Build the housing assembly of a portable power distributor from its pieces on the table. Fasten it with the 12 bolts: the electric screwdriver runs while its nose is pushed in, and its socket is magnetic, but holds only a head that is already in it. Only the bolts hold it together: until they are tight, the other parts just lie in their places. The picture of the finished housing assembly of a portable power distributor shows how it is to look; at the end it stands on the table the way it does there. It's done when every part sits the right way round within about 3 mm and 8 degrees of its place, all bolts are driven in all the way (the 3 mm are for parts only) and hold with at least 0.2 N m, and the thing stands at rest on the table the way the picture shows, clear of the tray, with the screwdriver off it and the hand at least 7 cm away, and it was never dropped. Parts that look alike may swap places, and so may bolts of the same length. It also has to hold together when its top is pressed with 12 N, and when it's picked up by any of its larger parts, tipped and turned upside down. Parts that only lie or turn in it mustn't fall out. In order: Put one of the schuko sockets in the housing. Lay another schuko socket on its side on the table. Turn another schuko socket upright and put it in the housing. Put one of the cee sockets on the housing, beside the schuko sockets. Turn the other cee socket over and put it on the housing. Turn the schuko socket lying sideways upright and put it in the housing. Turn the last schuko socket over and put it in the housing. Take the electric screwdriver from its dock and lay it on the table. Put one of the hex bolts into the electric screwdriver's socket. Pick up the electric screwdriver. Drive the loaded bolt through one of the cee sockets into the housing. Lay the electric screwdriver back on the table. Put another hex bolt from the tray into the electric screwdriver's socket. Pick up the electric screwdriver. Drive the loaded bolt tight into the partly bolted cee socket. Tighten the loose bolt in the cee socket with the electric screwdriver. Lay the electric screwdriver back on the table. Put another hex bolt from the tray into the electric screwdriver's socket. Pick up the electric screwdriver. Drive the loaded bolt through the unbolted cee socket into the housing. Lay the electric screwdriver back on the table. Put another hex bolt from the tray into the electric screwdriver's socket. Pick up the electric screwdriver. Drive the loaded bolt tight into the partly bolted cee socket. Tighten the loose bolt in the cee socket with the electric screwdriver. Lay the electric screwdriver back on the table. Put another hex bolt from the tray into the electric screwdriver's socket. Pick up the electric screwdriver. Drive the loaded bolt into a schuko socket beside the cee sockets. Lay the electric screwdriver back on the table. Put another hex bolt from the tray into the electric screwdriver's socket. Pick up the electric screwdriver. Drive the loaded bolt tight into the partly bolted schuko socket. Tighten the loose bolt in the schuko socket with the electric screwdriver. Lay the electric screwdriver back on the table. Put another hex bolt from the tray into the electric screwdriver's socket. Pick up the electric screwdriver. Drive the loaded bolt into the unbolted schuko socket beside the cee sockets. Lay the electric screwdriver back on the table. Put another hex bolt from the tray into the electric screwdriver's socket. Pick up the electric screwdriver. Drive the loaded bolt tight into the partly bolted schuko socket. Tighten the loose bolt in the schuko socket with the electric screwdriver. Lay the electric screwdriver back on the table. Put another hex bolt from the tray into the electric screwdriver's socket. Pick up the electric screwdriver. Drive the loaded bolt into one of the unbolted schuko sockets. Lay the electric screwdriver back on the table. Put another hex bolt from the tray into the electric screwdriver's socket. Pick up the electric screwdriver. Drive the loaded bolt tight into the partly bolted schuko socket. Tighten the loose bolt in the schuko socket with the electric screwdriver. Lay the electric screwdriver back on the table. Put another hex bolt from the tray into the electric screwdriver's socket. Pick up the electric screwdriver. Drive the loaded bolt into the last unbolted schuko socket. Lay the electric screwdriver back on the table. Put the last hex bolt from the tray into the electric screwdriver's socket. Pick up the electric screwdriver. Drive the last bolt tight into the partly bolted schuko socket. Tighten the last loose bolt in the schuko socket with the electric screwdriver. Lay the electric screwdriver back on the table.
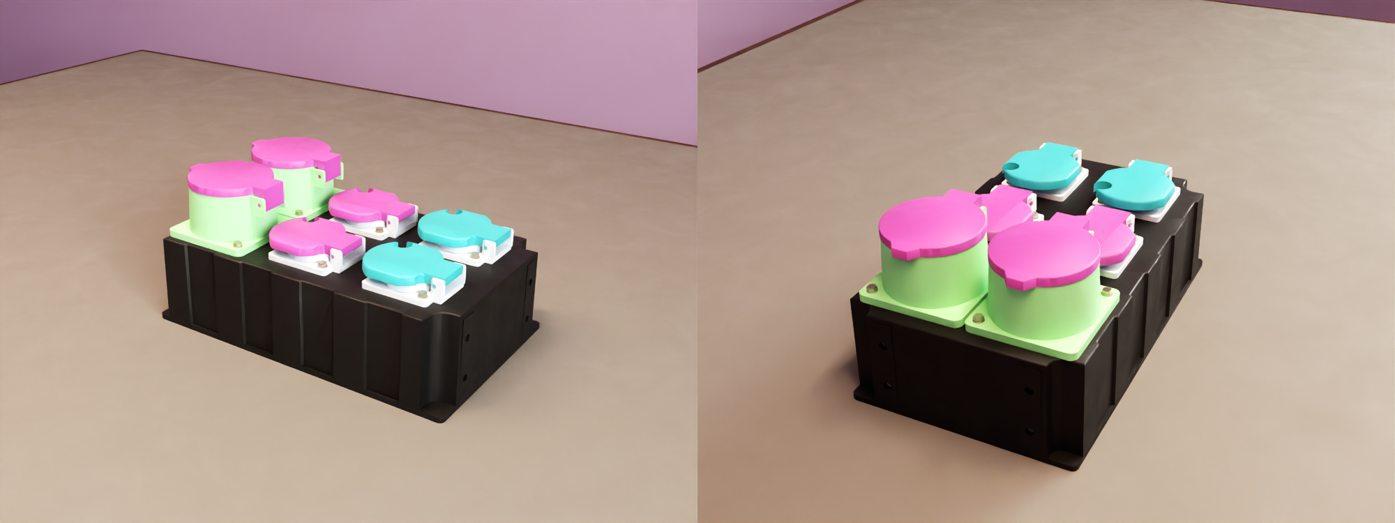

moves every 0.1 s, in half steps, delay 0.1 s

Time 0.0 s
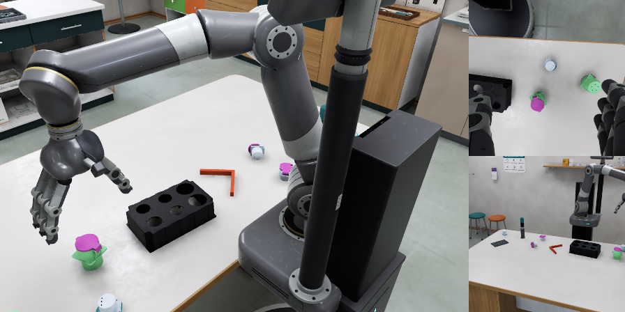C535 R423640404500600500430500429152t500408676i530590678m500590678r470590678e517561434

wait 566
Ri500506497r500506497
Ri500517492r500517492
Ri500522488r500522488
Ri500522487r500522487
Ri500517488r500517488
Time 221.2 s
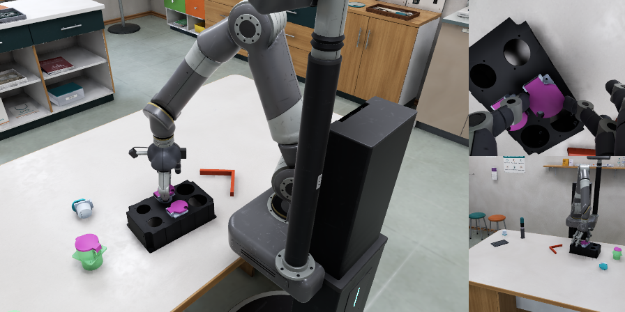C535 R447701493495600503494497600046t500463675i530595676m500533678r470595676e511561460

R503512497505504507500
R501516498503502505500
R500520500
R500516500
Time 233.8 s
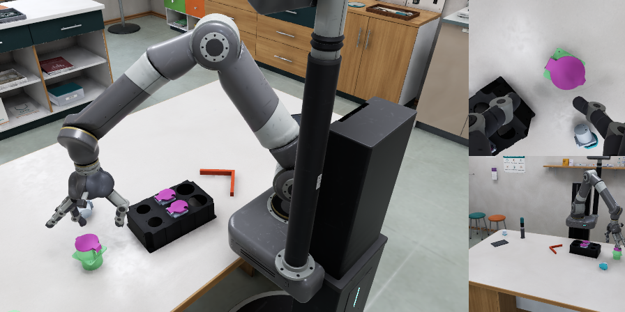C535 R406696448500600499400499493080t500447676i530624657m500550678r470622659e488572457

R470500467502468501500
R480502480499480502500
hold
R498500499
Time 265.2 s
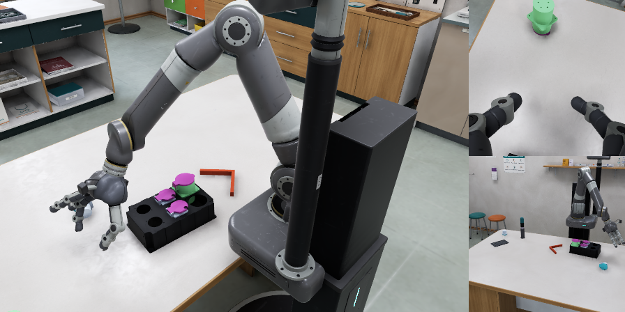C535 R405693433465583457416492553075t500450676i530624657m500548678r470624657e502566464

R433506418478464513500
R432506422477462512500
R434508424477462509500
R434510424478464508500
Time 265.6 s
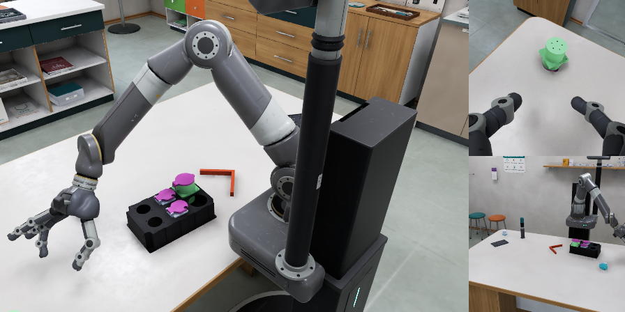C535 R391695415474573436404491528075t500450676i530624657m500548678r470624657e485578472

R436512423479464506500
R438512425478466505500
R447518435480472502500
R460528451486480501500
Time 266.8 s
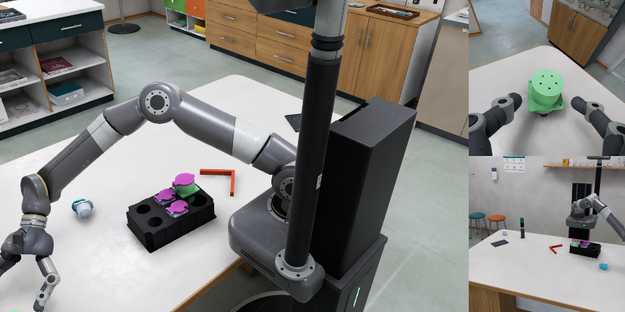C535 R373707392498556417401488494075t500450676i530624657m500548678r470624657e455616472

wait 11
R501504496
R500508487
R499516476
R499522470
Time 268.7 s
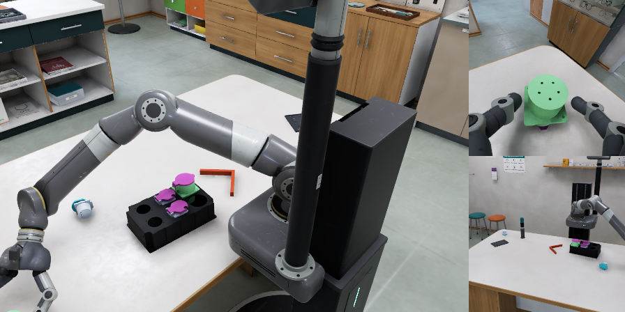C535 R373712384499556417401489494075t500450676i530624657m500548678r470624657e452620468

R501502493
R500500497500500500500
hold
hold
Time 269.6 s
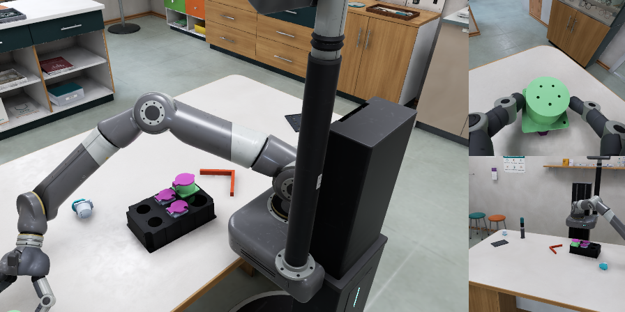C535 R373713382498556417401489495061t500456676i530624657m500540678r470624657e451620468

Rt500504499i500497503m500494499r500498502
Rt500511497i500494505m500482495r500493506
Rt500519496i500493506m500473492
Rt500518496i500492506r500492506
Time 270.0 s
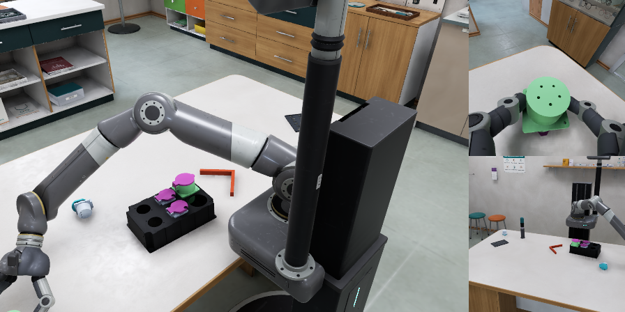C535 R373713382498556417401489495053t500459675i530621660m500535677r470620661e451620468

Rt500521495i500492506m500472492r500492506
Ri500492506r500492506
Ri500492505r500492505
Ri500492505r500492505
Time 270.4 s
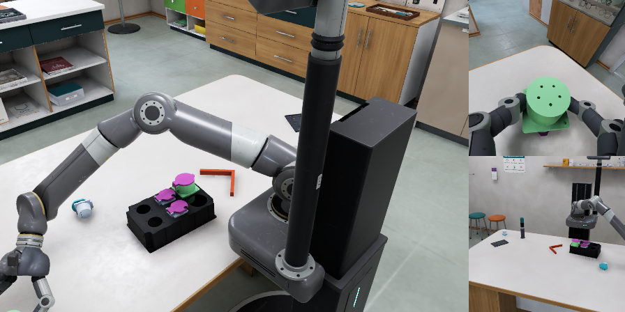C535 R373713382498556417401489495052t500460675i530611667m500535677r470611668e451620467

Ri500492505r500492505
Ri500492505r500492505
Ri500492504r500494503
Ri500494503
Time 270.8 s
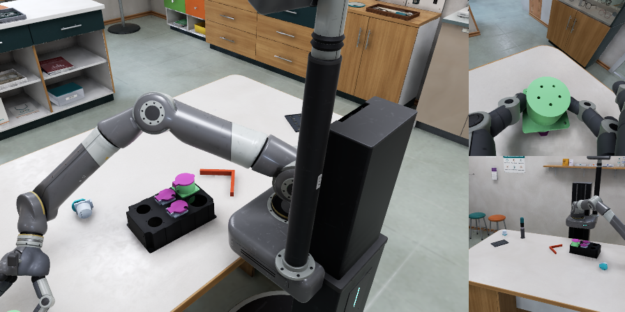C535 R373713382498556417401489495052t500460675i530602673m500535677r470601674e451620468

Ri500496502
Ri500496502r500497501
Ri500497501r500496501
Rr500496501
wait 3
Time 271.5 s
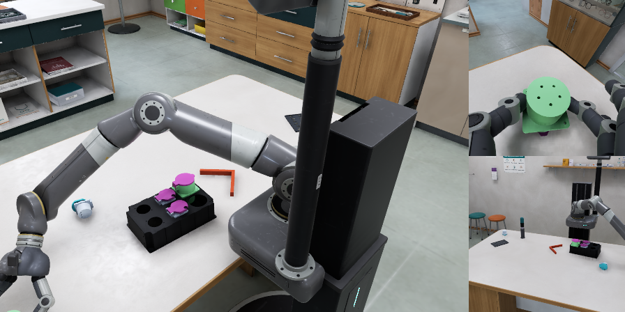C535 R373713382498556417401489495052t500460675i530594676m500535677r470594676e451620468

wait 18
R500498503
R499492507504500501500
R497484516512500502500
R498476527522500502500
R498474543533500504500
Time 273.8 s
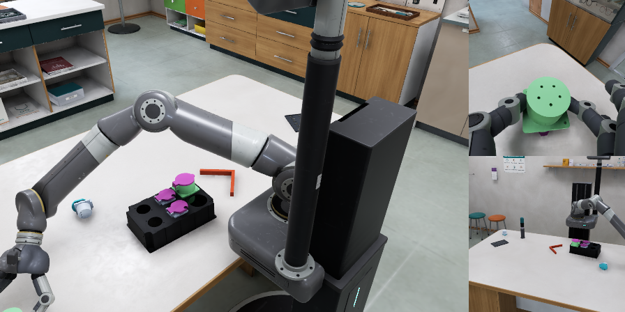C535 R372712384498559419401489494052t500460675i530594676m500535677r470594676e452617467

R498474556546502507500
R497478563555502507500
R498482568559502508500
R495490574562502507500
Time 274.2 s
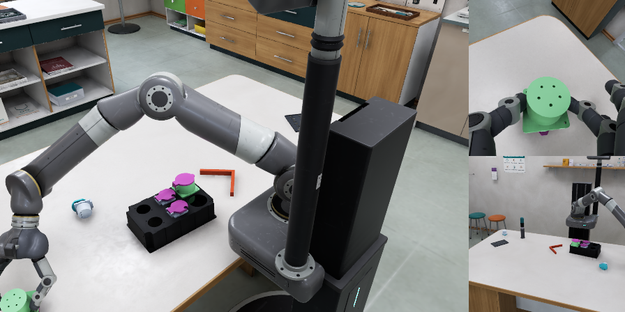C535 R371708397493584446401487491052t500460675i530594676m500535677r470594676e461599453

R495492577563502509500
R494496576562502510500
R496504573562502510500
R499512572563502509500
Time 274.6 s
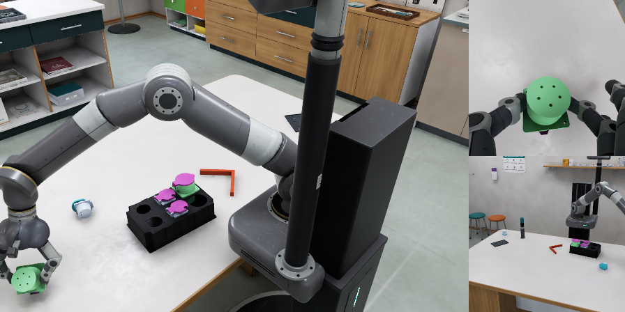C535 R370707413487598483402485488052t500460675i530594676m500535677r470594676e465593440

R499518570563502509500e514518397
R496522570563502511500
R494526573563502511500
R493528570562502510500
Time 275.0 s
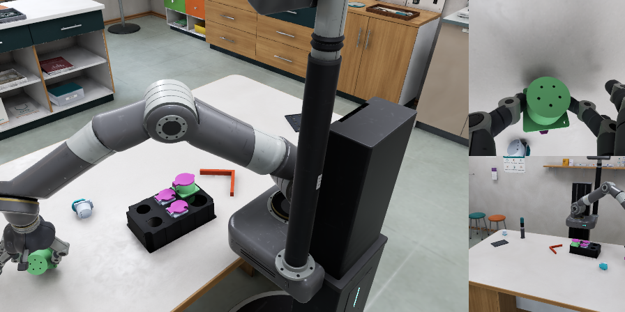C535 R369711430480594527403485483052t500460675i530594676m500535677r470594676e468596420

R496524561555502509500
R500516550543502508500
R502510535532500506500
R500508521520500504500
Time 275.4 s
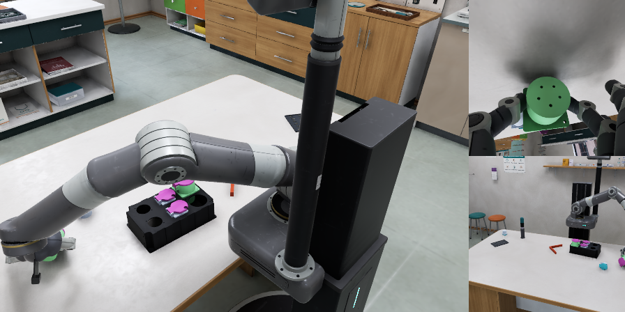C535 R368716444476576560403486479052t500460675i530594676m500535677r470594676e467608403

R501504508
R500500503504500501500
hold
hold
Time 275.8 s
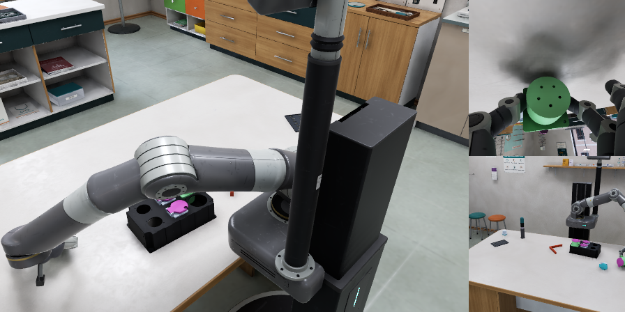C535 R368717447474570567404486478052t500460675i530594676m500535677r470594676e468613399

hold
hold
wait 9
R500502500503500500500
R500506497507500501500
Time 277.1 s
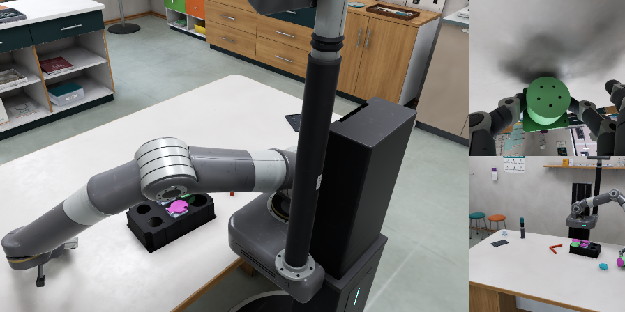C535 R368717447475569567403486478052t500460675i530594676m500535677r470594676e467614399

R501508496509502502500
R501508496507502504500
R501510498
R500508500503500500500
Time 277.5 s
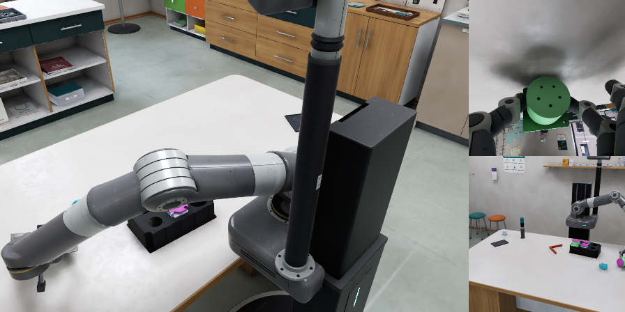C535 R368720446474566571403486478052t500460675i530594676m500535677r470594676e467618396

R500502500
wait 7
R500502500t500515497m500478494
Rt500505499m500492499
Rt500499500m500501500
Rt500498500m500502500
Rt500497500m500503500
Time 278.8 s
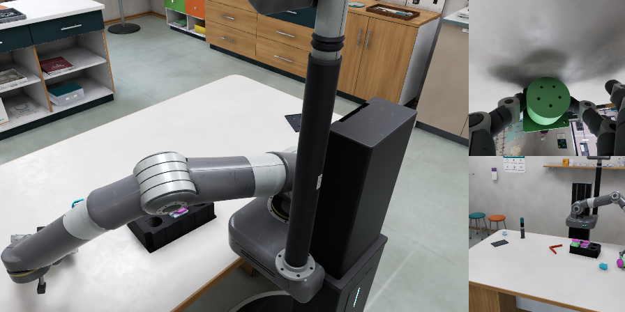C535 R368720446474565571403486478054t500459675i530594676m500536678r470594676e467619396

Rt500496500m500503500
Rt500490500i500514493m500510500r500514493
Rt500493500i500520489m500508500r500517491
Ri500522486r500521488
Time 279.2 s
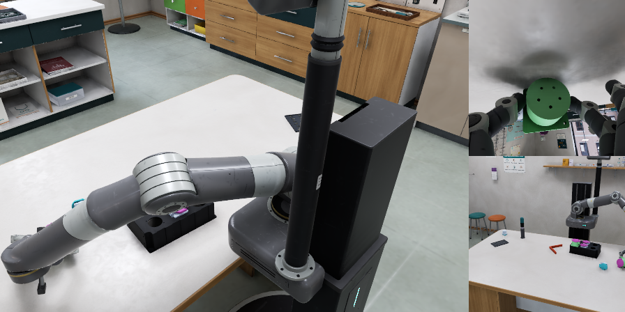C535 R368720446475565572403486478063t500455676i530597675m500541678r470597675e467619396

Ri500516489r500514490
R501496498i500511491r500512491
R503486490i500506495r500508493
R507474480i500502498r500506495
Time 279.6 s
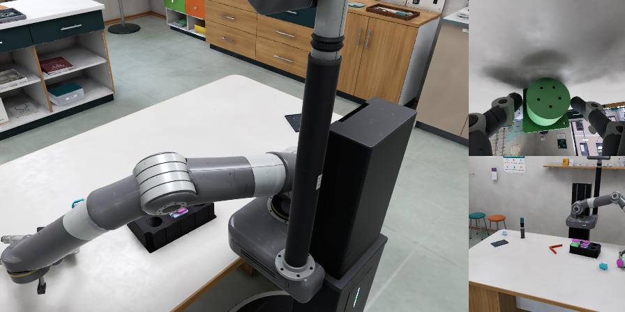C535 R368720446474565571403486478073t500451675i530622659m500547678r470618662e467619396

R509468474
R508470475i500505496
R506482484
R503494497i500503497
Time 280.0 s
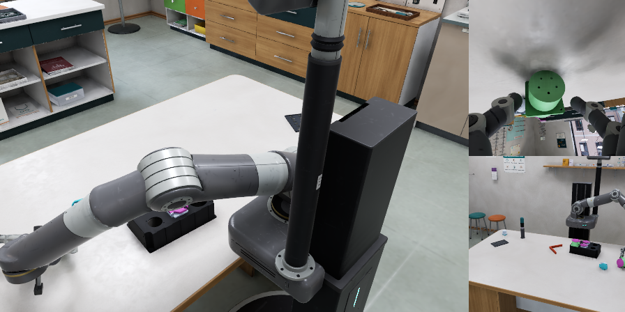C535 R369714441474565571404486478073t500450675i530622660m500547678r470624657e470615394

hold
hold
hold
hold
hold
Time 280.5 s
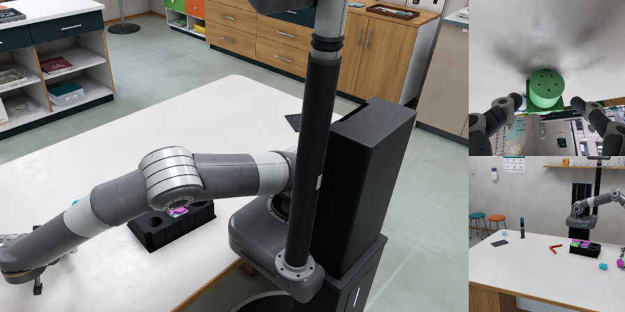C535 R370713441474565571403486478073t500450675i530625657m500547678r470624657e471614394

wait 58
R500496500
R500488500
R500476500t500497500m500504500
R502458501497500500500
R500446503493500499500
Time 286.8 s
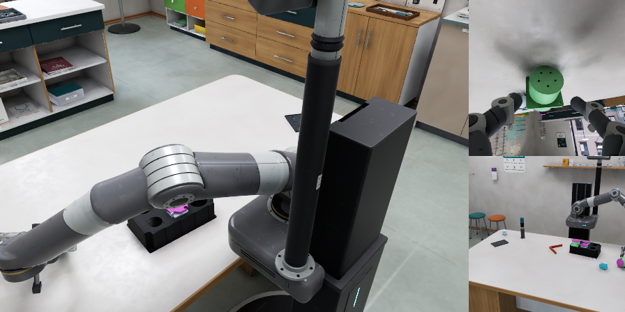C535 R370711441474565571403486478074t500450675i530625657m500547678r470624657e471613394

R499444510484500497500
R499450520473502495500
R497462529460502492500
R496474536448500490500
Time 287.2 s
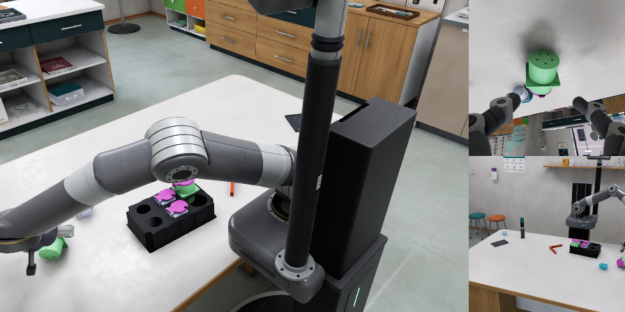C535 R370699442476574563403485480079t500448675i530625657m500550678r470624657e473601403

R495486540440500491500e492446613
R495492543434500492500r500501500e488466605
R495496543432500490500e482482602
R497498544434502492500e475498602
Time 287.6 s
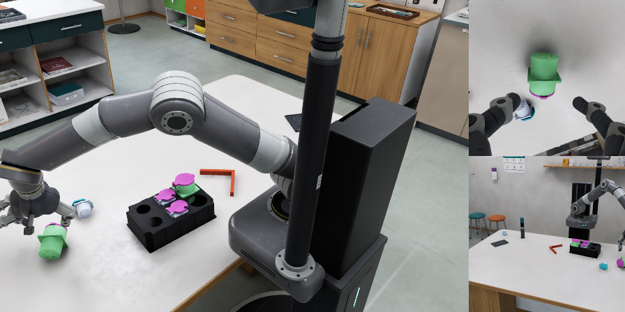C535 R369696450482594527402485486079t500448675i530625657m500550678r470625657e471590425

R497502541437502494500e474512603
R495502537439500496500
R496504539437500494500
R497504544436500496500
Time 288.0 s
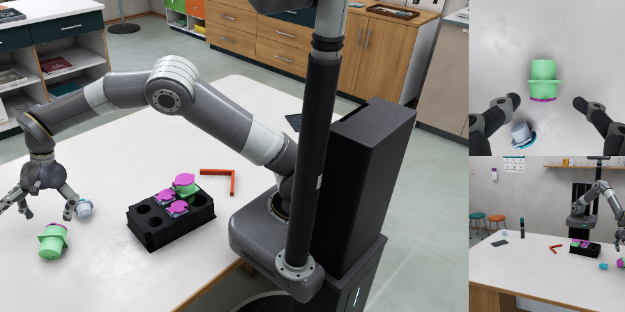C535 R368696458488597477401486494079t500448675i530625657m500550678r470625657e464594454

R497512541440502497500
R498520537446502496500
R500530528457500498500
R500538521470500498500
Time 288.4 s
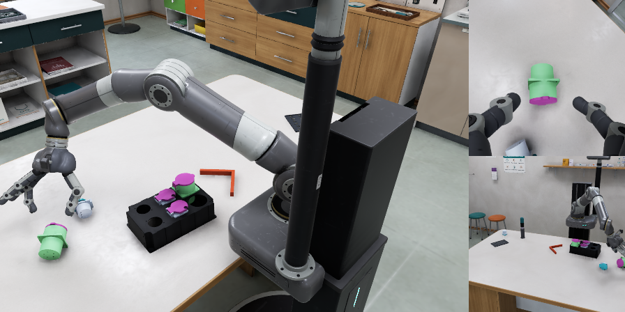C535 R368697465490582444401487499079t500448675i530625657m500550678r470625657e460604471

R499542510483502499500
R498542506
R499532502
R502520501
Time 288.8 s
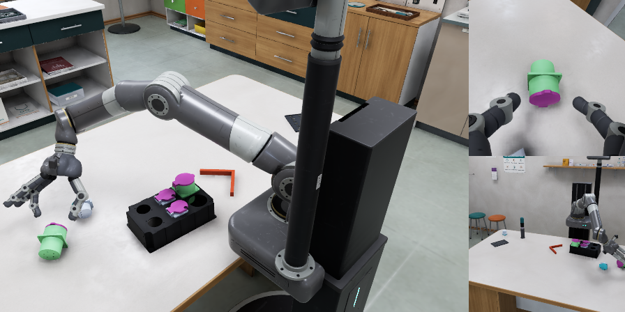C535 R367707468491574433401488501079t500448675i530625657m500550678r470625657e457616480

R502510501
hold
hold
hold
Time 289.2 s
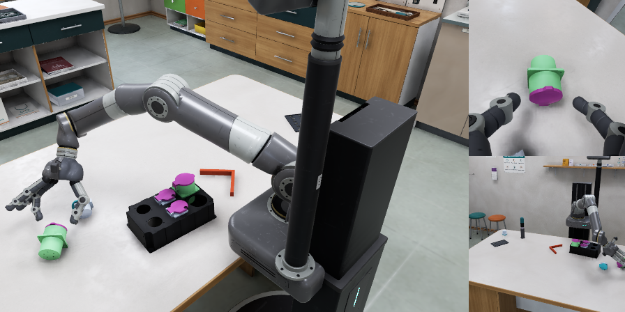C535 R367709468490574433401488501079t500448675i530625657m500550678r470625657e457616480

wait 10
R501502496e496500492
R501508490
R500516479
R500526472
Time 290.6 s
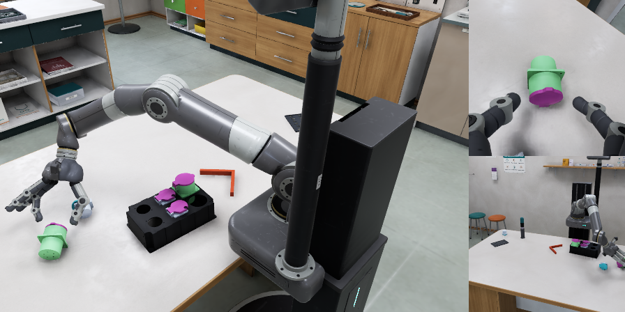C535 R367710466490574433401488501079t500448675i530625657m500550678r470625657e456616478

R499530470
R498526472
R500520479
R500514487
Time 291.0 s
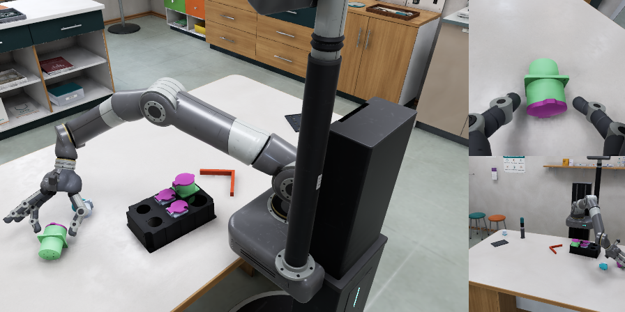C535 R367715461491574433401488501079t500448675i530625657m500550678r470625657e455617476

R500506494
R500502497
hold
hold
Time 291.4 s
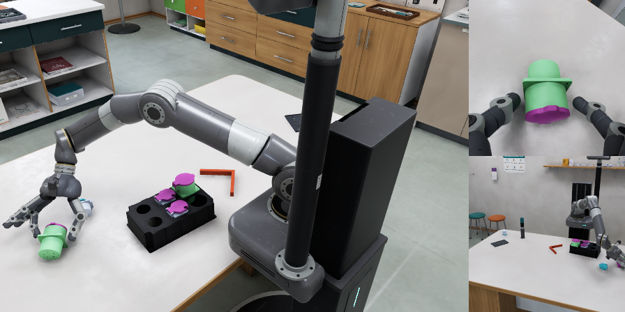C535 R367717459490574433401488501079t500448675i530625657m500550678r470625657e455618476

Rt500505500m500495500
Rt500512500m500488500
Rt500512500m500488500
Rt500512500m500488500
Rt500502500i500499501m500497500r500499501
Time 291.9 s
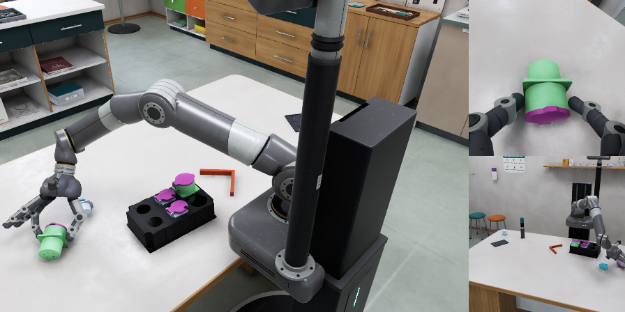C535 R367717459490574433401488501062t500456676i530625657m500541678r470625657e455618476

Rt500508498i500494505m500486497r500496503
Rt500515496i500493506m500475493r500493506
Rt500519496i500492506m500471492r500493506
Rt500521496i500492506m500470492r500492506
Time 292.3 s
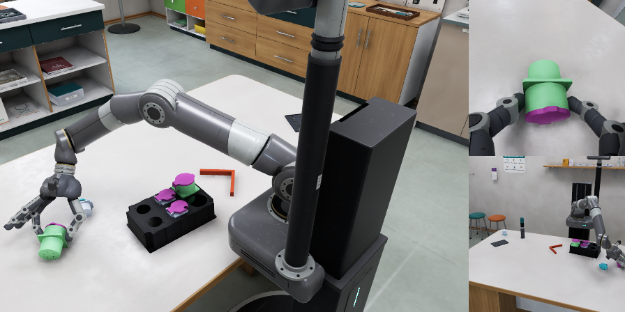C535 R367717459490574433401488501058t500458675i530619662m500539677r470620661e455618476

Ri500492506r500492506
Ri500492505r500492506
Ri500492505r500492505
Ri500492505r500492505
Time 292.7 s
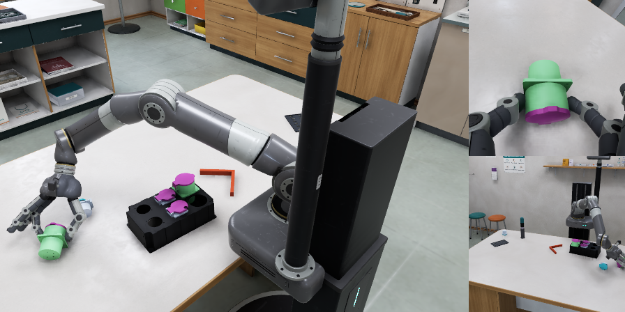C535 R367717459491574433401488501058t500458676i530608669m500539677r470609669e455618476

Ri500492505
Ri500492505r500494503
Ri500493503
Rr500495502
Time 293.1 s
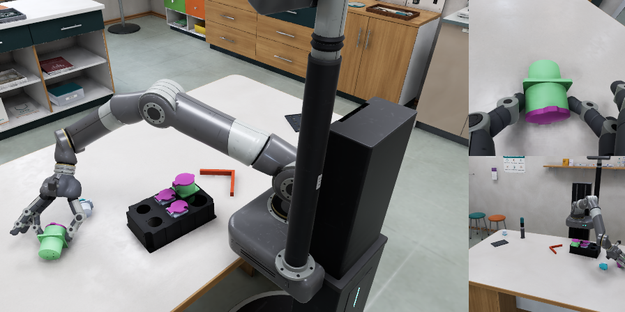C535 R367717459491574433401488501058t500458676i530599675m500539678r470601673e455618476

Ri500497501r500495502
Ri500498501r500495502
Rr500496502
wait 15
R500496500
R500486500
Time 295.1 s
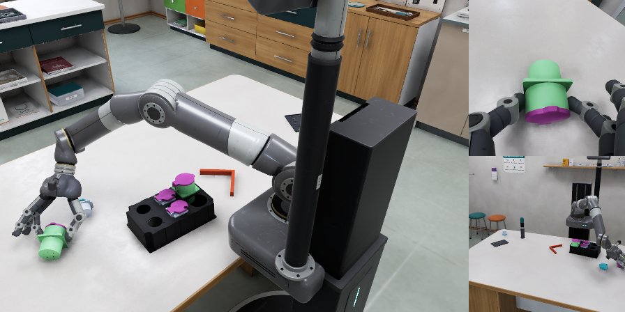C535 R367717459490574433401488501058t500458676i530595676m500539678r470595676e455618476

R500470500t500520495
R504450501502502501500
R509438508506506500500
R517432517514510499500
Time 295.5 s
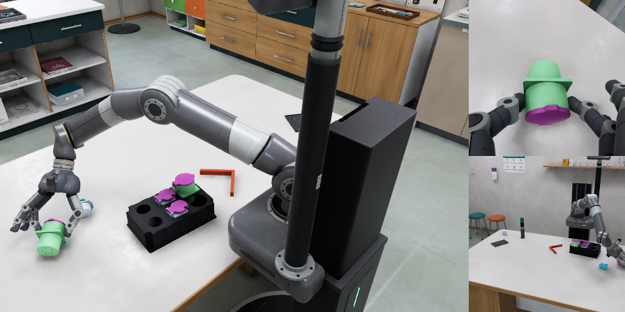C535 R367712459490574434401488502058t500458676i530595676m500539678r470594676e456614475

R527438527523516498500
R537448536532522496500e548406443
R544460544539528494500
R544470547545532493500
